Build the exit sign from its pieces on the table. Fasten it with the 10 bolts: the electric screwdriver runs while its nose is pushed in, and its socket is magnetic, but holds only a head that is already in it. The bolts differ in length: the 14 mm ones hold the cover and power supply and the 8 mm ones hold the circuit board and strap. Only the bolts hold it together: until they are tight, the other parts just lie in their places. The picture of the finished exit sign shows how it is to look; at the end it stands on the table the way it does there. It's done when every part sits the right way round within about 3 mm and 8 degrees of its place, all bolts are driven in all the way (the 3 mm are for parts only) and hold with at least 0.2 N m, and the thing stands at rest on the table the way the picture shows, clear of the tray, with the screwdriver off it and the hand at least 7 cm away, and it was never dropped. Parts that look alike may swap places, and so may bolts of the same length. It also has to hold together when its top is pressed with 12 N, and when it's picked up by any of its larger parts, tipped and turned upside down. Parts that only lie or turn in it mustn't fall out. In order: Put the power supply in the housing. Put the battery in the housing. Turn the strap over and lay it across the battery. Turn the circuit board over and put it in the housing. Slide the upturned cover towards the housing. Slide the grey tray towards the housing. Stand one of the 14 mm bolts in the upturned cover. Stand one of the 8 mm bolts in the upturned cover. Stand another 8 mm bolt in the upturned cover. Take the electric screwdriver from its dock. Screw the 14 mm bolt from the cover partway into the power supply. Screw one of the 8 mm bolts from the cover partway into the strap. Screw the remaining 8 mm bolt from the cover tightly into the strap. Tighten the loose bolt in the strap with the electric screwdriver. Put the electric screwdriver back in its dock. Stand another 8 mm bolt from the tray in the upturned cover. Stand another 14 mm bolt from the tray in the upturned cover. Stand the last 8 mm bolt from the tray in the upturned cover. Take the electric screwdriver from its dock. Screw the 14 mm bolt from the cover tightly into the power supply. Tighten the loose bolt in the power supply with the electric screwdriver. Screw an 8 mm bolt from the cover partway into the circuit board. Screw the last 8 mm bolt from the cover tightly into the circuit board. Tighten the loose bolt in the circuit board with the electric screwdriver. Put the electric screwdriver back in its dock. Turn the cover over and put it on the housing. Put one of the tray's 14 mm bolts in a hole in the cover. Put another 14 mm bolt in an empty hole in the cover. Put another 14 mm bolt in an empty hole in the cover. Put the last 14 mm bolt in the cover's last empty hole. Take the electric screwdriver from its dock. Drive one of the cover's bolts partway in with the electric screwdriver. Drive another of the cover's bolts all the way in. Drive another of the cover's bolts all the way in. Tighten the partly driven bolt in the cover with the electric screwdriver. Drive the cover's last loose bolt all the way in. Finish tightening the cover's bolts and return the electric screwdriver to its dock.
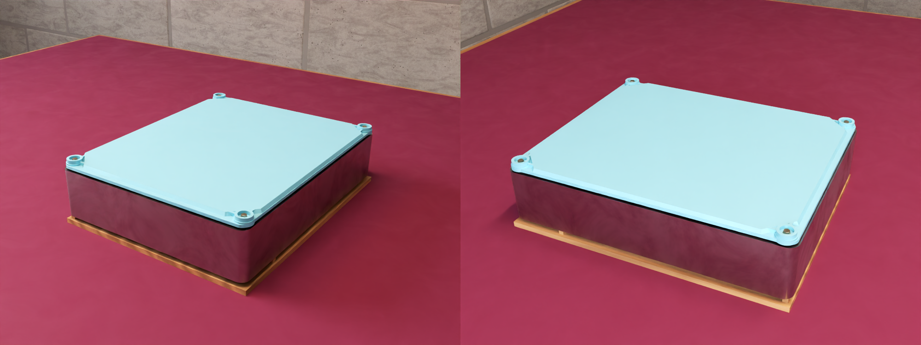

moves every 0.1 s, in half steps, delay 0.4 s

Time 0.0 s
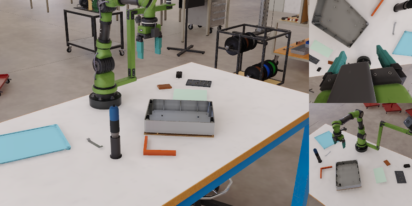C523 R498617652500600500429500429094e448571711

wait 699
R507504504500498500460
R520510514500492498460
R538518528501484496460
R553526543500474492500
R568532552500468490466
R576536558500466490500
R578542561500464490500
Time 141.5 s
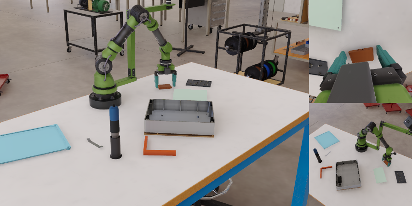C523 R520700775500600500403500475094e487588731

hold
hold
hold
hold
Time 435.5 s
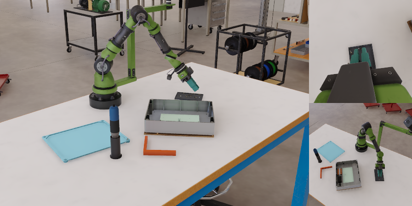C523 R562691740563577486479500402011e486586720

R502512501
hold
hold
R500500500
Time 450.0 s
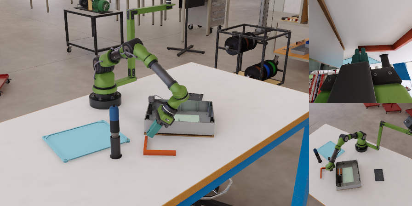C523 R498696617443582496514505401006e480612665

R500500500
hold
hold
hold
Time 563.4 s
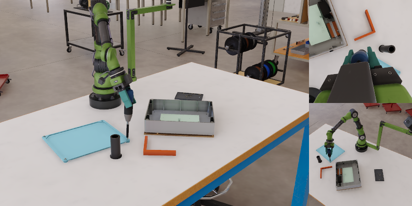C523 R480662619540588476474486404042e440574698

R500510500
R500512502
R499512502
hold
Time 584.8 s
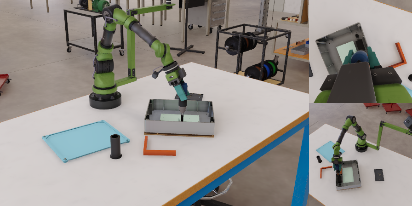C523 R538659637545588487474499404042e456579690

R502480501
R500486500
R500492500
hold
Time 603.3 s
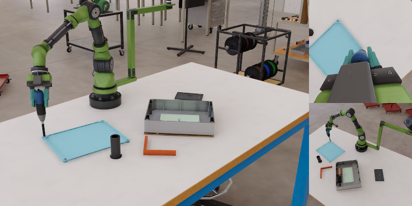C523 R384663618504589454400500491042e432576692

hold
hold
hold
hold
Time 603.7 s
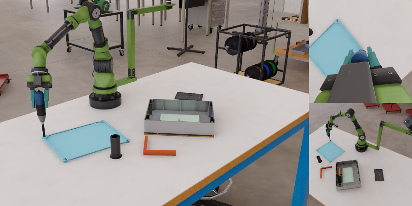C523 R384664618503589454400499491042e432576692

hold
hold
hold
hold
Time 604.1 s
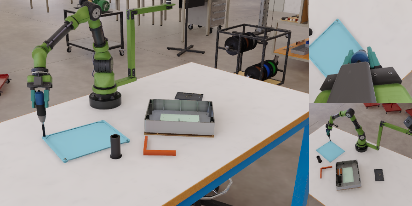C523 R384664618503589454400499491042e432576692

hold
R500504500
R500498498
R501492498
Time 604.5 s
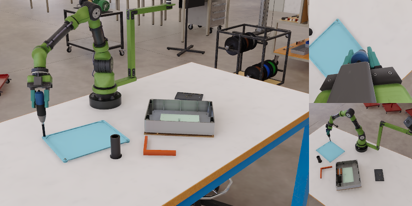C523 R384664618503589454400499491042e432576692

R502488500
R502482500
R500476500
R498476500
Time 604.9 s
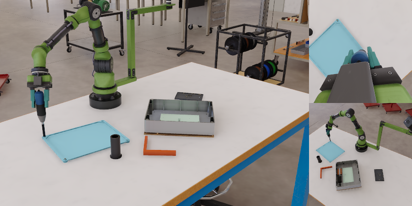C523 R384663618503589455400499491042e432576692

R498478500
R500480498
R500484498
R498488500
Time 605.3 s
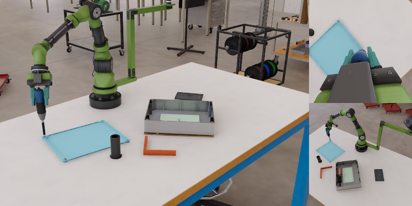C523 R385660618503589455400499491042e432575694

hold
hold
R500498500
hold
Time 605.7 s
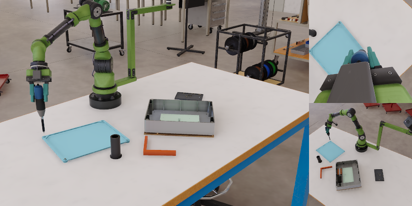C523 R385656617503589455400499491042e433575695

hold
hold
hold
hold
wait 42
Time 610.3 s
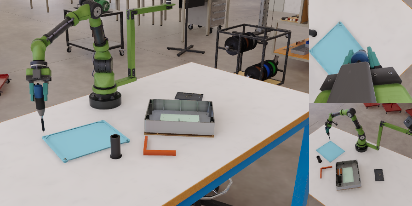C523 R384656617503589455400499491042e433575695

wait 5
R500496500
R500486500
R498470500
R500446500
R506426499
R528424495
R553440491500498500500
R579464487502496500500
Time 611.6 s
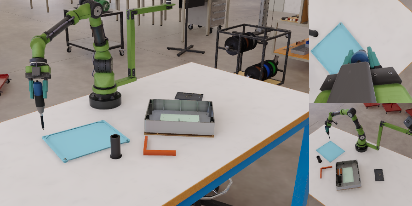C523 R384650617503589455400499491042e433574697

R593484486502496500500
R603494486502496501500
R608498487502496501500
R608498487502496500500
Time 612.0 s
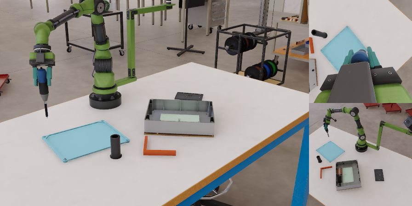C523 R395637616504589455400499490042e436572704

R604496489501496498500
R605496491504494499500
R607496493
R606494497502496500500
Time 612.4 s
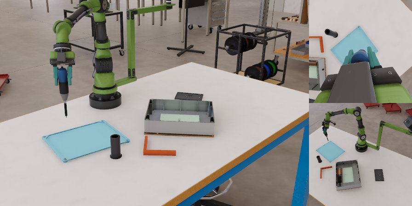C523 R418637613504590457401499487042e438571710

R602494506500496500500
R600494513500496500500
R599496518500494498500
R599498528
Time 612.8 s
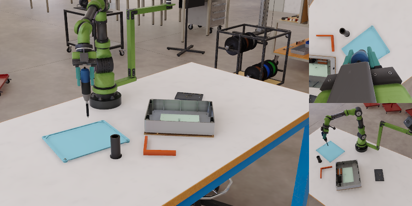C523 R441636611506591459401499484042e440571711

R598500540498496499500
R597498545498496499500
R597496543498496499500
R597498543498496499500
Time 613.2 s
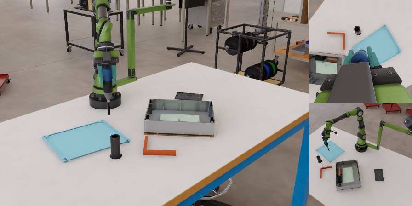C523 R462636615507591459402499481042e441571713

R599500544498494499500
R599500544498494499500
R597500545498496500500
R584506540498496500500
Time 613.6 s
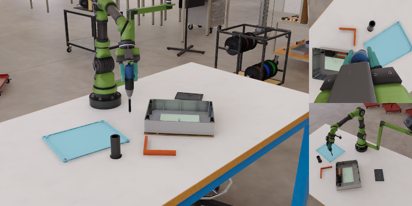C523 R484636624509590457402500478042e441570716

R565516532
R539534517500498498500
R516550506
R502558500
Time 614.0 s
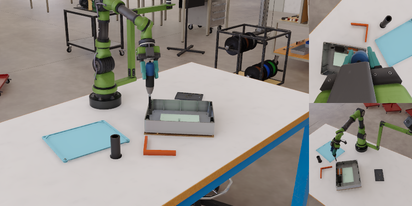C523 R502636633511589456403499475042e444571715

R496556501
R496546501
R496534501
R498520500
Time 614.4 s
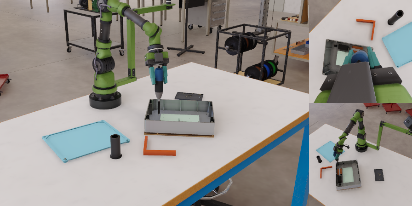C523 R510647636512589455404500474042e449571712

hold
hold
hold
hold
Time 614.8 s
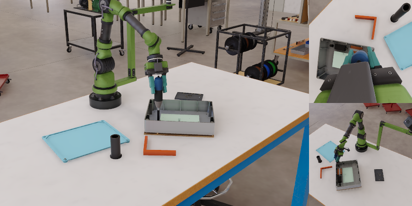C523 R509655636512589455403500474042e451572710

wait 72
R498502500
R499506502
R497508503
R499508502
R498506500
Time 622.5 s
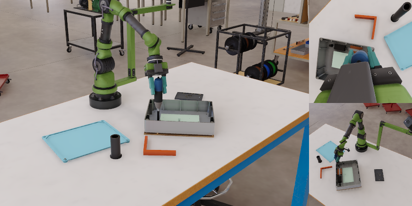C523 R509655636512589455404500474042e451572710

R500506500
R500504500
R500504500
R500504500
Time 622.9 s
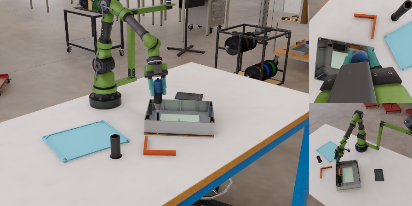C523 R509657636512589455403500474042e451572710

R500504500
R500504500
R500504500
hold
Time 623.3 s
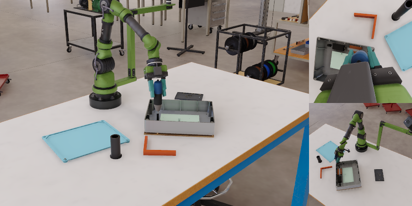C523 R508659636512589456403500474042e451572709

R500498500
hold
hold
hold
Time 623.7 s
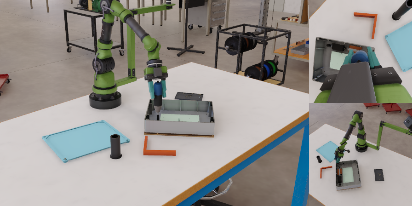C523 R509660636512589455404500474042e452572709

hold
hold
hold
hold
R499498502
hold
R499500502
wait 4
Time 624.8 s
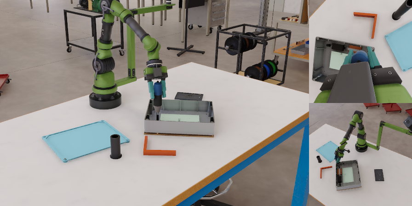C523 R508660636512589455404500474042e452572709

hold
hold
R498500500
R498504500
R499506502
R500508502
R499510502
R498512500500500502500
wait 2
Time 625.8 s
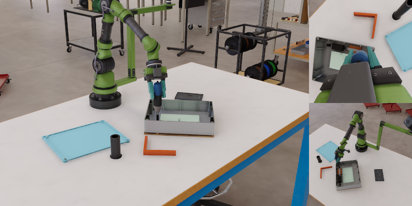C523 R508660636512588455404500474042e452572709

hold
hold
hold
hold
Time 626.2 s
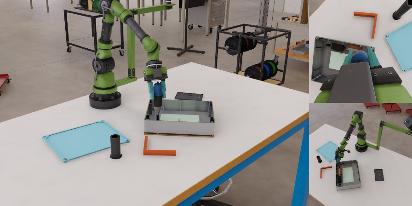C523 R508661636512588455404500474042e452572709

hold
hold
R498504499
R500498498
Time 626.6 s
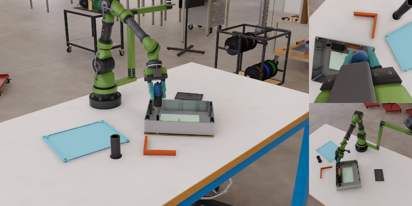C523 R508661636512588455404500474042e452572709

R500492498
R500486498
R500480498
R498474499
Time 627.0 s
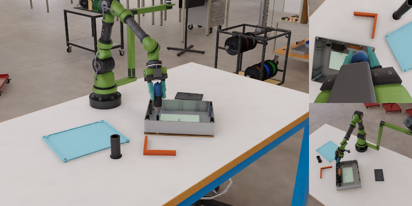C523 R508661636512589455404500474042e452572709

R500476500
R502478501
R502486501
hold
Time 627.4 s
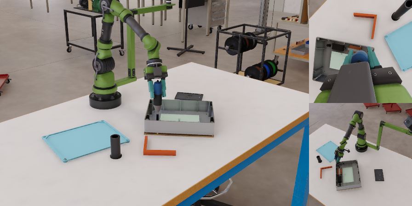C523 R508658636511589455404499474042e451572710

hold
hold
hold
hold
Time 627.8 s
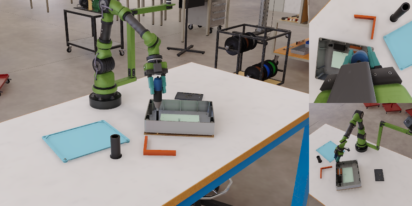C523 R508655636511589455404499474042e450572710

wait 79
R500496500
R500488502
R499480502
R499470502
R498460500
R500446500
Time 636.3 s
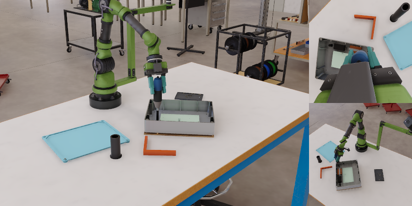C523 R508654636511589455404499474042e450572711

R497436495500502500500
R481442472
R462458445500504500500
R446478429
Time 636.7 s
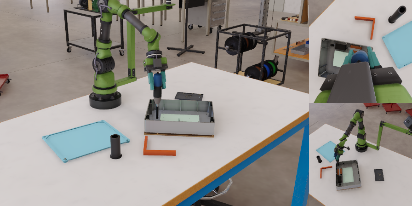C523 R508648637511589455404499474042e447571713

R436492423500504500500
R431498420502506500500
R431498420502506501500
R432498422500504502500
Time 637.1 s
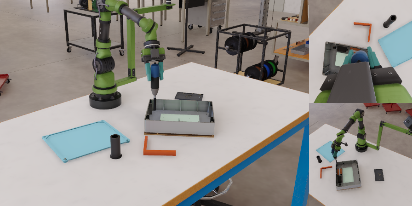C523 R503637629511589455403499476042e447571712

R432498424500504500500
R427496425500506500500
R421496426500506500500
R418496433498506500500
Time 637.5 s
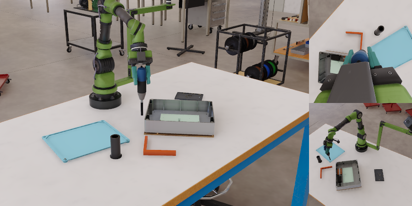C523 R488637611508590457402499479042e449573704

R417496444
R411496453498504500500
R405496457498506500500
R405496457
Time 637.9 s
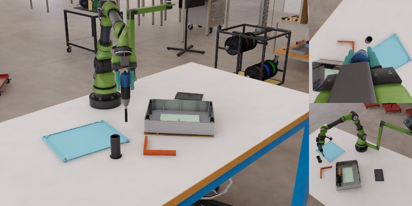C523 R471637595507590457401499483042e449576694

R408498458498504500500
R408498460498504500500
R406498461498504500500
R404498459498504500500
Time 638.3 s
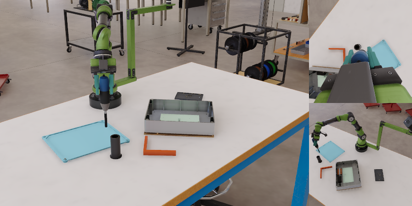C523 R452636584505589456401499486042e446579686

R408506458498506500500
R423532463
R444560474
R471576489
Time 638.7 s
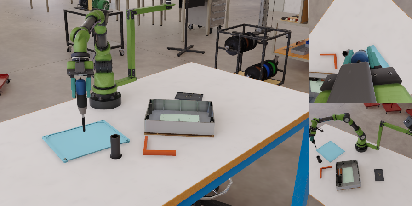C523 R431636576504589455401499489042e439584677

R490576500
R501558504500502500500
R503536503
R502516501
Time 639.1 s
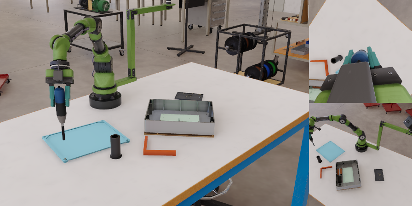C523 R416646569503589454400499491042e434589670

hold
hold
hold
hold
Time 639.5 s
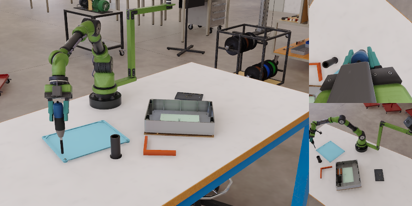C523 R416657569502589454400499492042e434590669

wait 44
R505506503
R507514504
R508516506
R504514507
hold
